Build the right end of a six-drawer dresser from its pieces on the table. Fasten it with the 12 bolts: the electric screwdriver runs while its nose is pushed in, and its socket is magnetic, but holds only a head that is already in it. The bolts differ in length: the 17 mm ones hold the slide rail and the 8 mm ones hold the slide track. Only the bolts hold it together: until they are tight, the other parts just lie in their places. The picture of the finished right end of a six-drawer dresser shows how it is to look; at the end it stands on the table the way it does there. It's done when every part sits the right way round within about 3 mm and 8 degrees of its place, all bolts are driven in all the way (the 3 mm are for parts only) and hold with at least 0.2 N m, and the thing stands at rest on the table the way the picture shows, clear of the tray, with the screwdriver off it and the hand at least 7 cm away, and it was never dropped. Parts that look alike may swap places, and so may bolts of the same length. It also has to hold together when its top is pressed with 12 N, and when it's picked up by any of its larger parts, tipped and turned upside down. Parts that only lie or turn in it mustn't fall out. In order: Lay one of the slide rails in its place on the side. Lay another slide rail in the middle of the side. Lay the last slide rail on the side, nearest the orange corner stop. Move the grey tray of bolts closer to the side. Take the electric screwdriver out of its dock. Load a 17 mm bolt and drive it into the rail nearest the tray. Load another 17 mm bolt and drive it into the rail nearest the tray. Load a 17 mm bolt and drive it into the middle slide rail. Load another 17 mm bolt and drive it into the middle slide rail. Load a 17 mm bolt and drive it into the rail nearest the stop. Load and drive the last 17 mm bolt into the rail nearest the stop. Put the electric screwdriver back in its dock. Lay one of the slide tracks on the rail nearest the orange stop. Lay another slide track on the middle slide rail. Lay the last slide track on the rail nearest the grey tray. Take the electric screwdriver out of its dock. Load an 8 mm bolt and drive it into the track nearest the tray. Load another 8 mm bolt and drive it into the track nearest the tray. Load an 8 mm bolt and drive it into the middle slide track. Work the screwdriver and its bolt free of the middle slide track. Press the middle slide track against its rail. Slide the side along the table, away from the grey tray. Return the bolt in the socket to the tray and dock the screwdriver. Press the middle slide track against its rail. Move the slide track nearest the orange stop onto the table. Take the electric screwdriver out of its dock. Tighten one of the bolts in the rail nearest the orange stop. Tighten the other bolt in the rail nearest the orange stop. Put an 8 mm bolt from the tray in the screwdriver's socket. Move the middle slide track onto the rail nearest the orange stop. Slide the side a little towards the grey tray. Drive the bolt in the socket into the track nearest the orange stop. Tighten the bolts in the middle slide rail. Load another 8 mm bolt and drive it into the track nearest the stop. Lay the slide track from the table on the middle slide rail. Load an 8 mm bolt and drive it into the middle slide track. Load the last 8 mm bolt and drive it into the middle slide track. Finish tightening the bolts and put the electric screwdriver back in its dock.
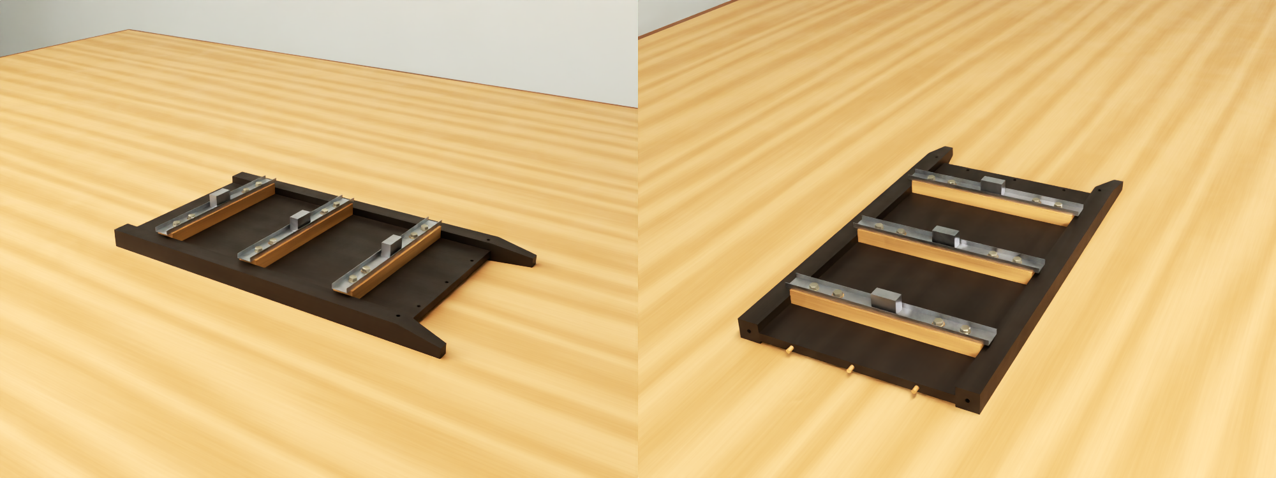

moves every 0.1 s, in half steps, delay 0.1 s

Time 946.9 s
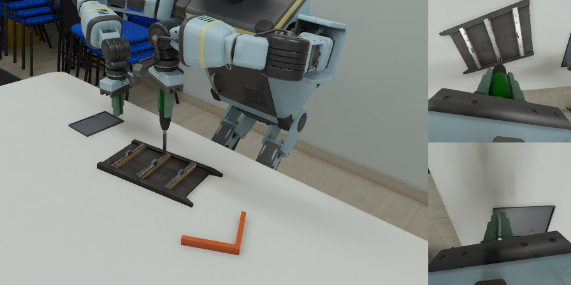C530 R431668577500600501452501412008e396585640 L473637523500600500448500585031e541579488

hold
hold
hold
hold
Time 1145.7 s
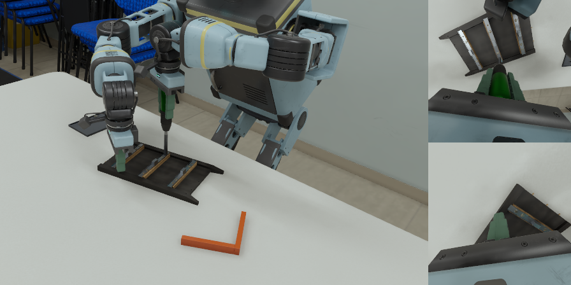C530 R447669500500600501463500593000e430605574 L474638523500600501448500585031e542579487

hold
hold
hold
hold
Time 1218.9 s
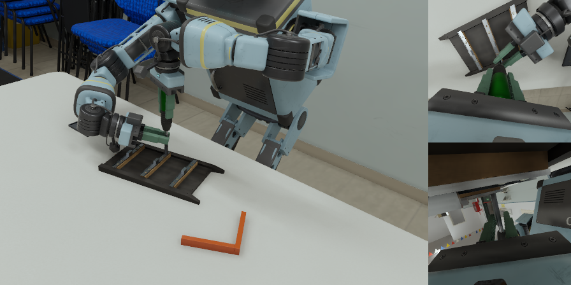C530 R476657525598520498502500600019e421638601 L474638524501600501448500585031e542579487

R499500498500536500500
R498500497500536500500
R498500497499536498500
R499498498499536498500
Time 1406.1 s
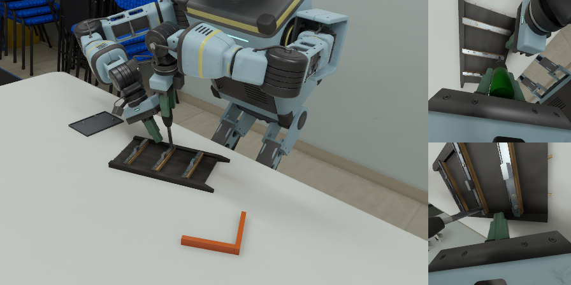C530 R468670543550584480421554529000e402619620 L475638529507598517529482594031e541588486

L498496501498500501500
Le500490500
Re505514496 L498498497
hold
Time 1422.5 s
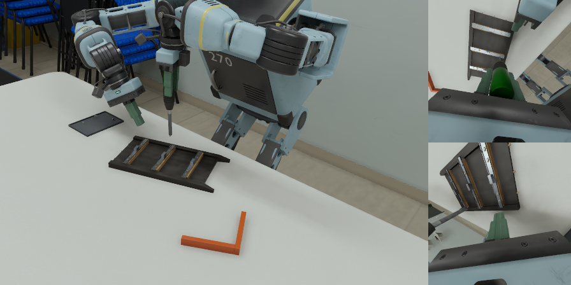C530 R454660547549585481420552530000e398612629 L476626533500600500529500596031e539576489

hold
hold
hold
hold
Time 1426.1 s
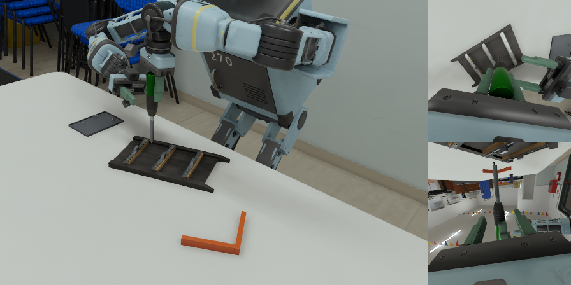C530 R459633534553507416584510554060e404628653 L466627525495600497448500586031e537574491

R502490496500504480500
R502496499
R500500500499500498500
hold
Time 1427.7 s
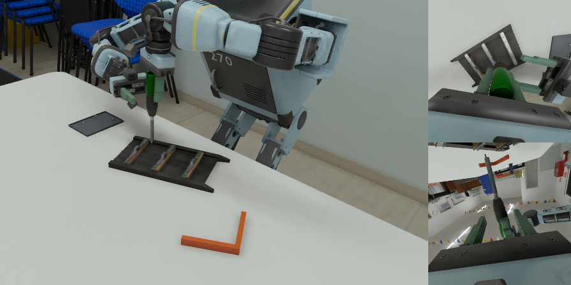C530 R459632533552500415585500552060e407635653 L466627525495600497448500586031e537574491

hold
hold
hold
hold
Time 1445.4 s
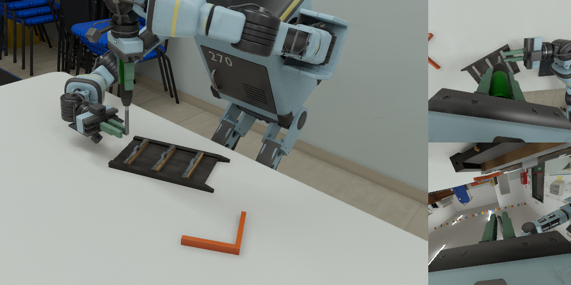C530 R448649513579500438562500579012e417647623 L449613510500600500448500586031e525570501

hold
hold
hold
hold
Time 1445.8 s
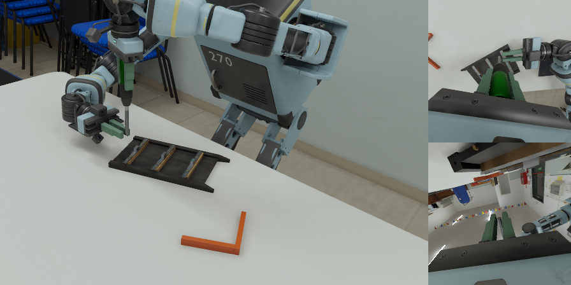C530 R448649513579500438562500579012e417647623 L449614510500600500448500586031e525570500

hold
hold
hold
hold
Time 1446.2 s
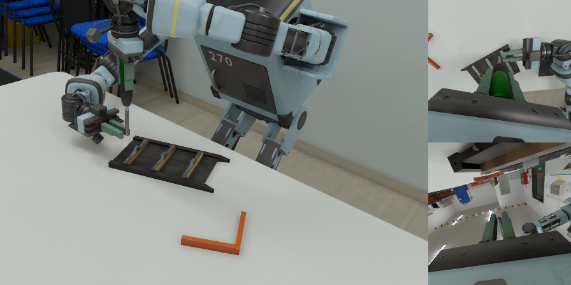C530 R448649513579500438562500579012e417647623 L449614510500600500448500586031e525570500

hold
hold
hold
hold
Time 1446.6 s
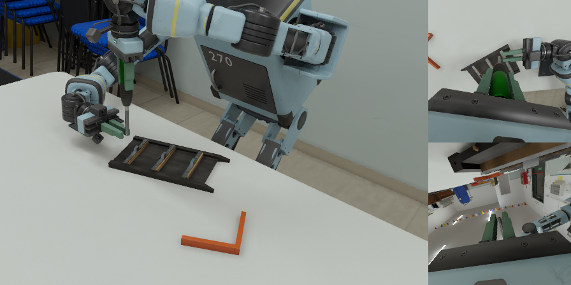C530 R448649513579500438562500579012e417647623 L449614510500600500448500586031e525570500

hold
hold
hold
hold
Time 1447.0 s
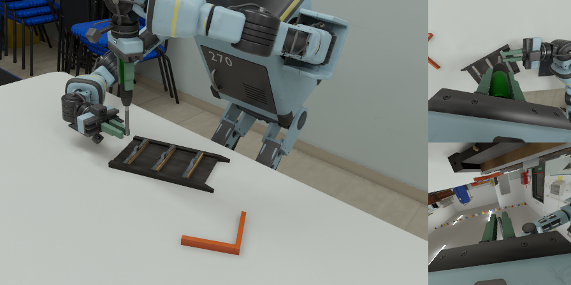C530 R448649513579500438562500579012e417647623 L449614510500600500448500586031e525570500

hold
hold
hold
hold
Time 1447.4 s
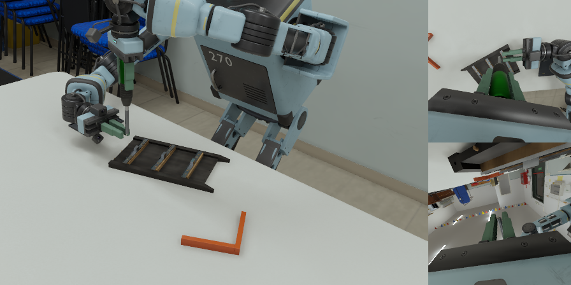C530 R448649513579500438562500579012e417647623 L449614510500600500448500586031e525570500

hold
hold
hold
hold
hold
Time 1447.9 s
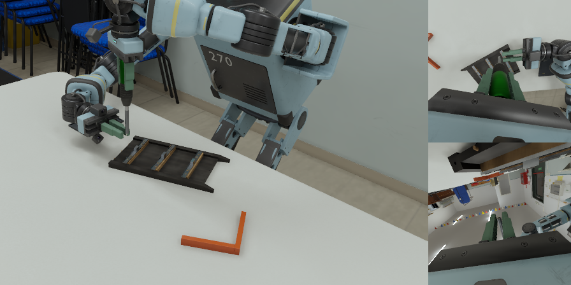C530 R448649513579500438562500579012e417647623 L449614510500600500448500586031e525570500

hold
hold
hold
hold
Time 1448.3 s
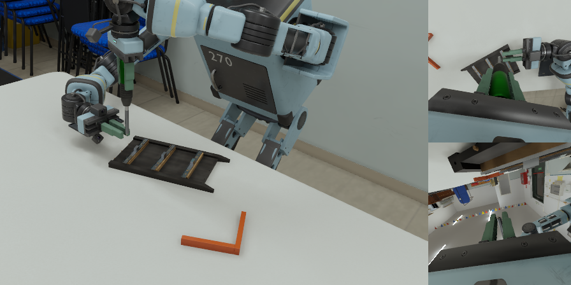C530 R448649513579500438562500579012e417647623 L449614510500600500448500586031e525570500

hold
hold
hold
hold
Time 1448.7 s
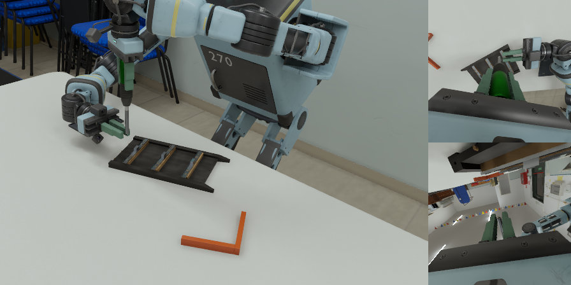C530 R448649513579500438562500579012e417647623 L449614510500600500448500586031e525570500

hold
hold
hold
hold
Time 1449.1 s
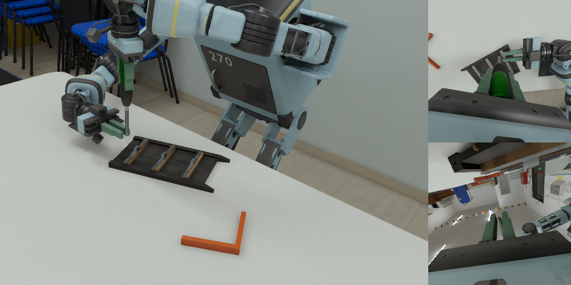C530 R448649513579500438562500579012e417647623 L449614510500600500448500586031e525570500

hold
hold
hold
hold
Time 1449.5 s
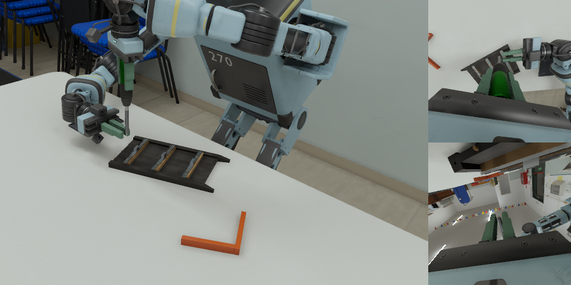C530 R448649513579500438562500579012e417647623 L449614510500600500448500586031e525570500

hold
hold
hold
hold
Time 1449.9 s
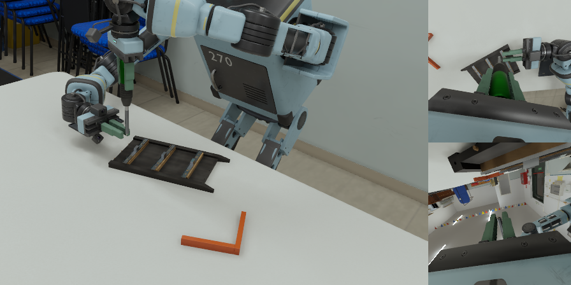C530 R448649513579500438562500579012e417647623 L449614510500600500448500586031e525570500

hold
hold
hold
hold
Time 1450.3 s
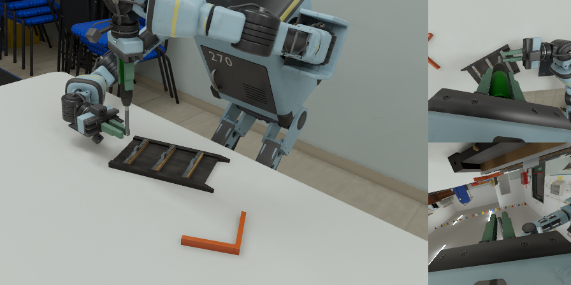C530 R448649513579500438562500579012e417647623 L449614510500600500448500586031e525570500

hold
hold
hold
hold
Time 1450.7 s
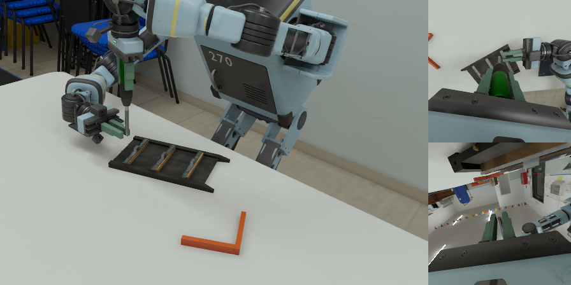C530 R448649513579500438562500579012e417647623 L449614510500600500448500586031e525570500

hold
hold
hold
hold
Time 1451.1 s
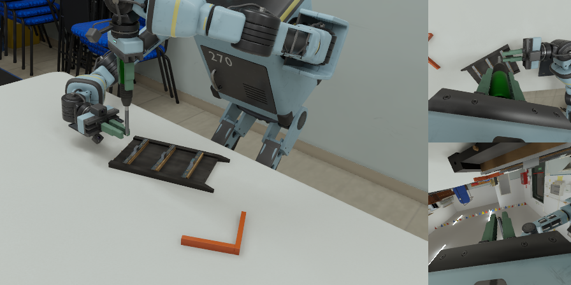C530 R448649513579500438562500579012e417647623 L449614510500600500448500586031e525570500

hold
hold
hold
hold
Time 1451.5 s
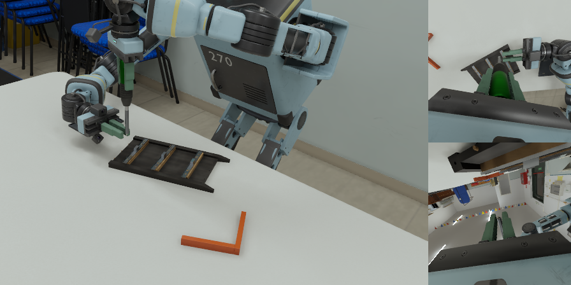C530 R448649513579500438562500579012e417647623 L449614510500600500448500586031e525570500

hold
hold
hold
hold
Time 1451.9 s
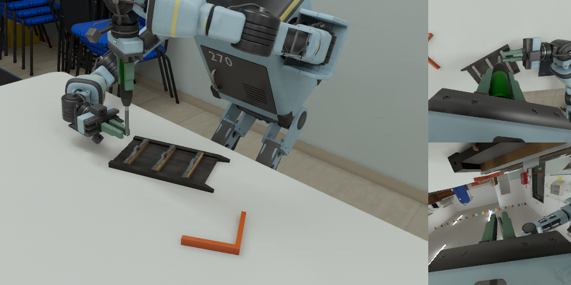C530 R448649513579500438562500579012e417647623 L449614510500600500448500586031e525570500

R505498496
R509498493
R513500490
R510502490
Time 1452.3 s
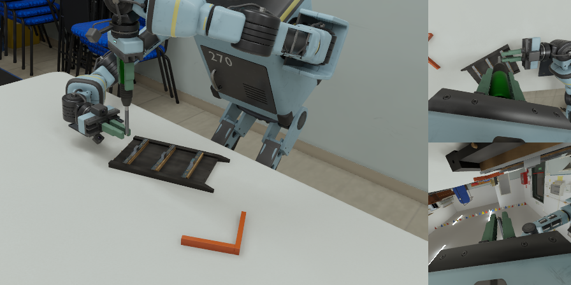C530 R449649512579500438562500579012e418647622 L449614510500600500448500586031e525570500

R509502488
R509500488
R507500492
hold
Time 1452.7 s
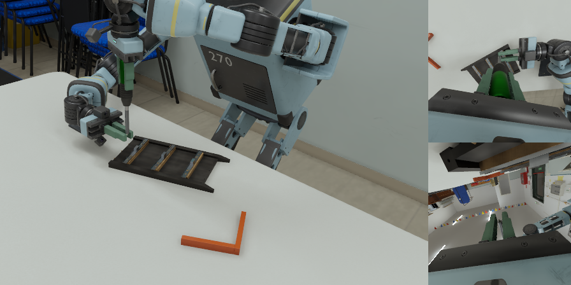C530 R451649509579500438562500579012e419647620 L449614510501600500448501586031e525570501

hold
hold
hold
hold
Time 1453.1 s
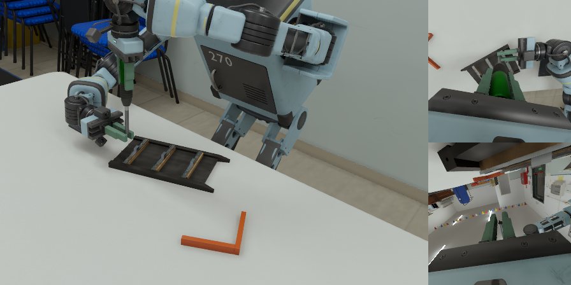C530 R451649509579500438562500579012e419647619 L449614510500600500448500586031e525570500

hold
hold
hold
R500502497
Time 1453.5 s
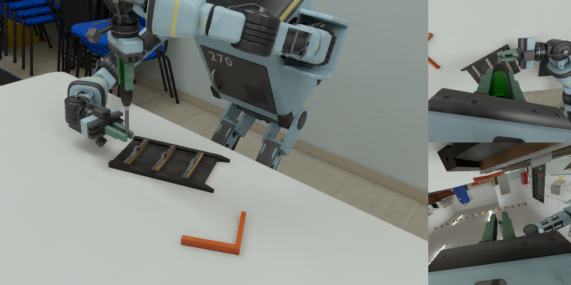C530 R451649509579500438562500579012e419647619 L449614510500600500448500586031e525570500

R502502496500500500488
hold
hold
hold
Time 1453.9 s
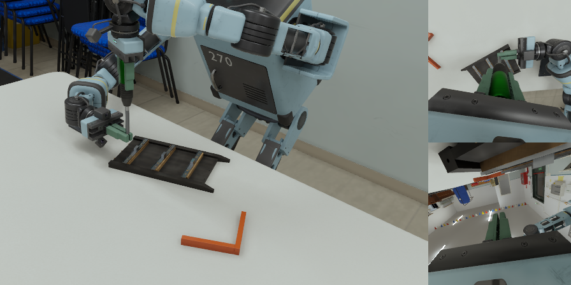C530 R451650509579500438562500579002e419647619 L450613510501600499448501585031e525570501

R500498500
hold
hold
hold
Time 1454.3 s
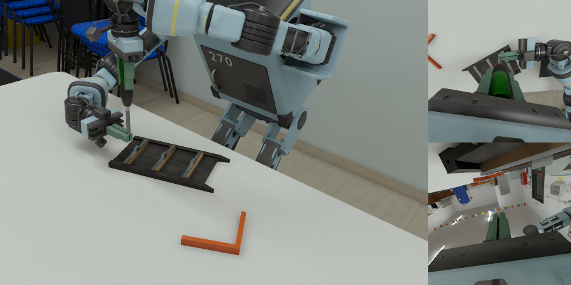C530 R451650509579500438562500579002e419647619 L449613510500600498448502585031e525570501

hold
hold
hold
hold
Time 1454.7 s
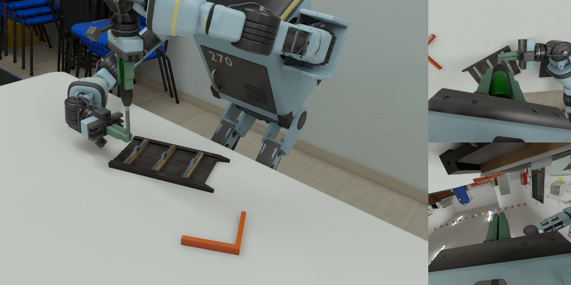C530 R451650509579500439561499579001e419647619 L449613510500600498448502585031e525570501

hold
hold
hold
hold
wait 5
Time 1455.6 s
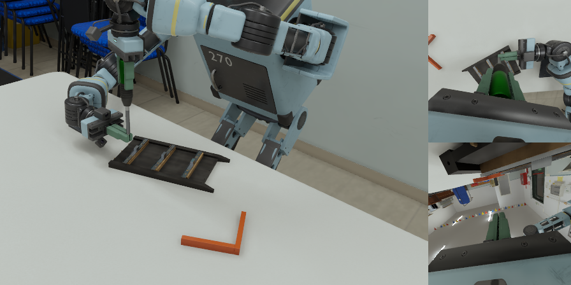C530 R451650509579500439561499579001e419647619 L449613510500600498448502585031e525570501

hold
hold
hold
hold
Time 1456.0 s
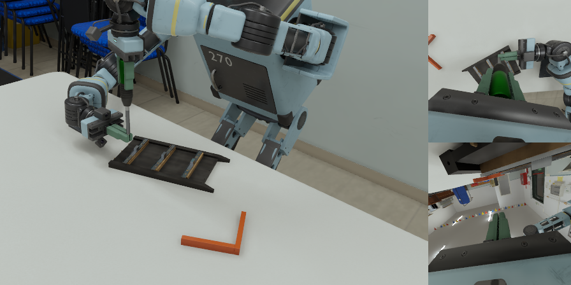C530 R451650509579500439562499579002e419647619 L449613510500600498448502585031e525570501

hold
hold
hold
hold
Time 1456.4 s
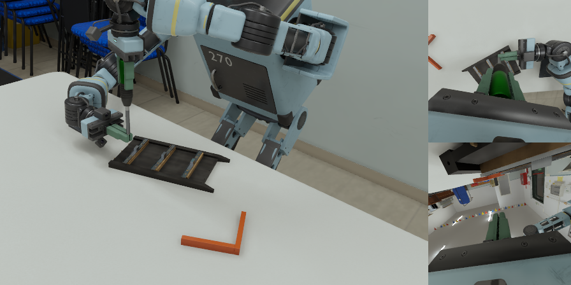C530 R451650509579500439561499579002e419647619 L449613510500600498448502585031e525570501

hold
hold
hold
hold
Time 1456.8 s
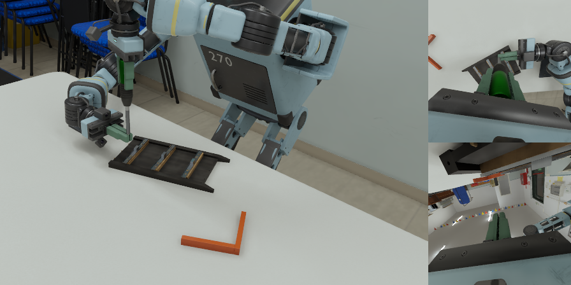C530 R451650509579500439561499579002e419647619 L449613510500600498448502585031e525570501

hold
R500496497499502498514
R500496497499502498510
hold
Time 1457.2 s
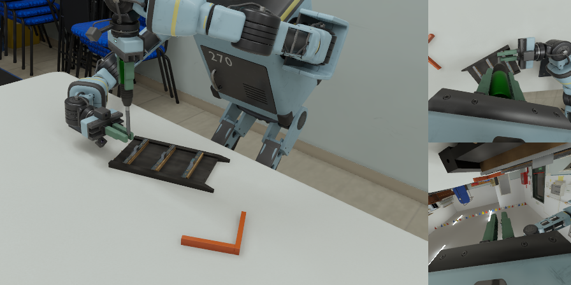C530 R451650509578500438562500578016e419648619 L450613510500600499448501586031e525570501

hold
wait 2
R495498504
R487498510
R480500516
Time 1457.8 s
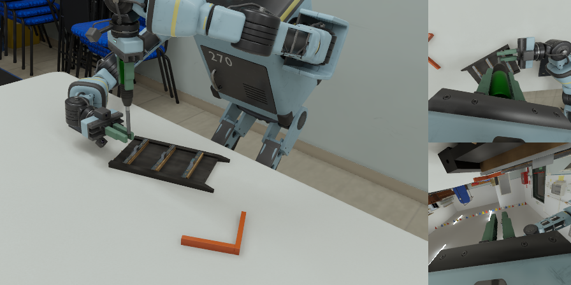C530 R451649509578500438562500578012e419648619 L449613510500600500448500586031e525570501

R478500517
R481500515
hold
hold
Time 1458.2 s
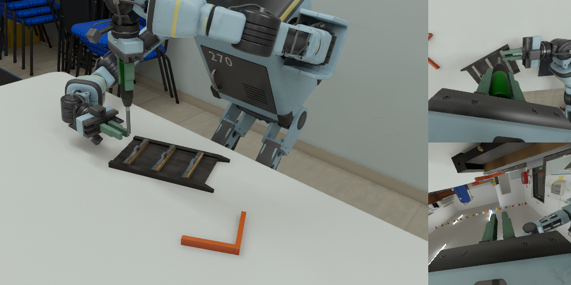C530 R447649512578500438562500578012e418647622 L450614510500600500448500585031e525570500

hold
hold
hold
hold
hold
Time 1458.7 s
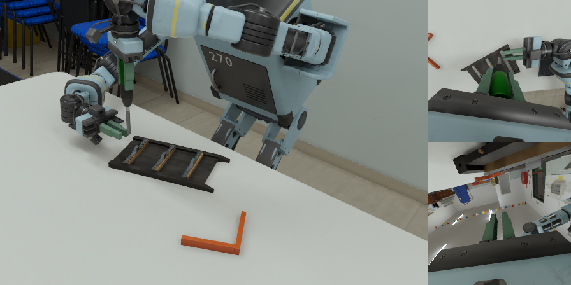C530 R447650512578500438562499578012e418647622 L449614510500600500448500586031e525570500

hold
hold
hold
hold
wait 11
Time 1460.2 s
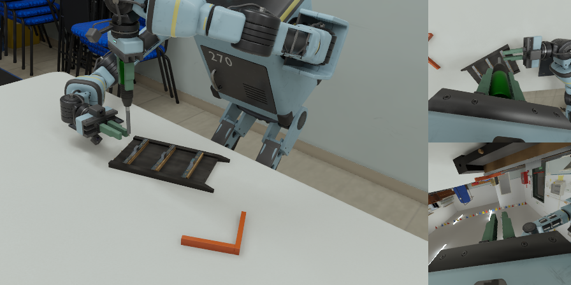C530 R447650512578500438562499578012e418647622 L449614510500600500448500586031e525570500

hold
hold
hold
hold
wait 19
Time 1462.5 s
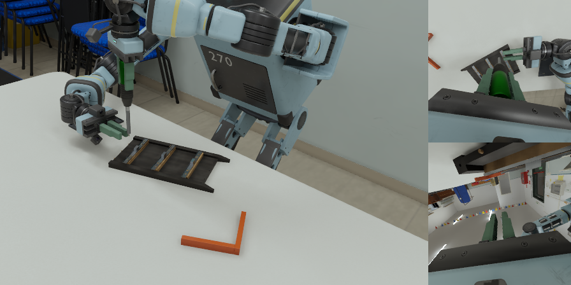C530 R447650512578500438562499578012e418647622 L449614510500600500448500586031e525570500

hold
hold
hold
hold
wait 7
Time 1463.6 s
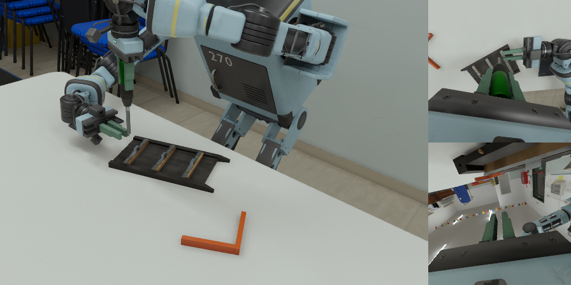C530 R447650512578500438562499578012e418647622 L449614510500600500448500586031e525570500

hold
hold
hold
hold
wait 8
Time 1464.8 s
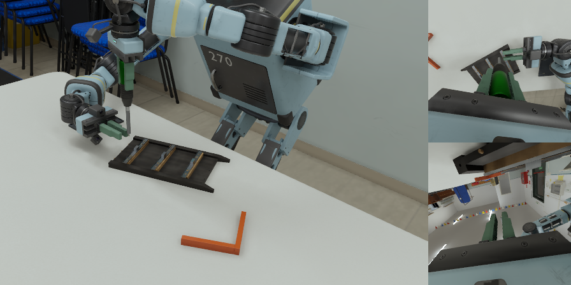C530 R447650512578500438562499578012e418647622 L449614510500600500448500586031e525570500

hold
hold
hold
hold
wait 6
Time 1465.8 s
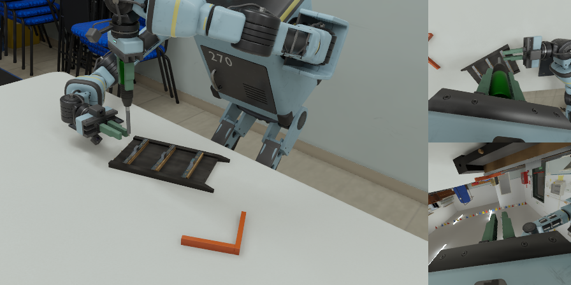C530 R447650512578500438562499578012e418647622 L449614510500600500448500586031e525570500

hold
hold
hold
hold
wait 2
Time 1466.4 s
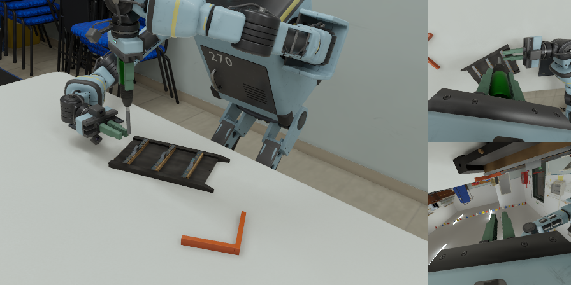C530 R447650512578500438562499578012e418647622 L449614510500600500448500586031e525570500

hold
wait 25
R498500501498500504510 L504498499
R494498505496498518500 L521498491
R490496510492498535500 L541496481
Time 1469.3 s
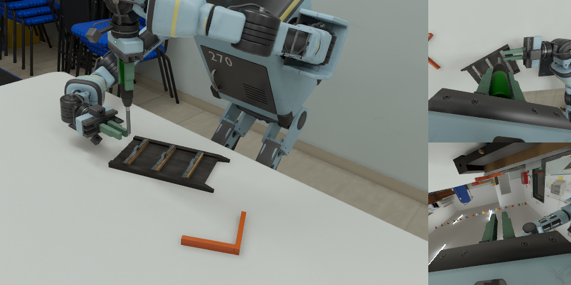C530 R447650512578500438562500578017e418647622 L450614510500600500448501586031e525570500

R484494515488494555500 L564496468
R484496515486488570500 L578496460e577496452
R500498513484484576500 L584496457
R526506510486478577500 L584496457500500500500
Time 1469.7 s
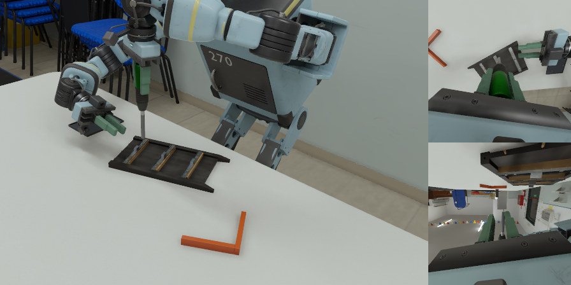C530 R444649515577524441553529580022e411639624 L462613504500600499448500586031e537570492

R542514508488472575500 L585498456e587504465
R546510504490466574500 L587494452
R551512506493460572500 L587496452500500500500
R549510507496456569500 L584498452
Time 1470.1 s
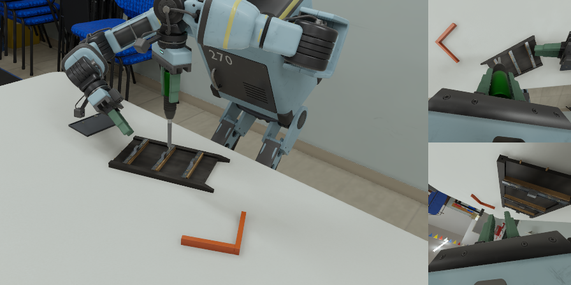C530 R451651517564559451511557582022e406628620 L480613494500600499448500586031e556571484

R548510506499452567500 L583498453e587506488
R547508504502448564500 L581496454500500500500
R545506505507446561500 L579498458
R545504505512442557500 L574498462498500501500
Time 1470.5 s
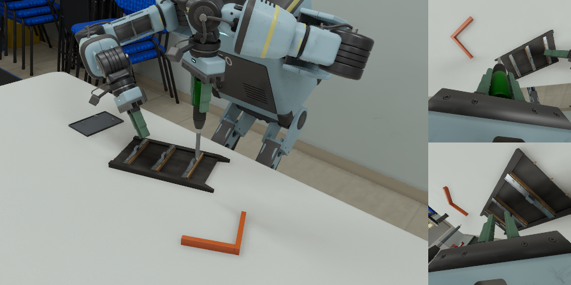C530 R462653518541585468455549574022e408618605 L498613484499600499448500586031e574573481

R546506507516440553500 L559502469
R546506507520440548500 L541500478
R541510506521446540500 L520500490
R532520505518456529500
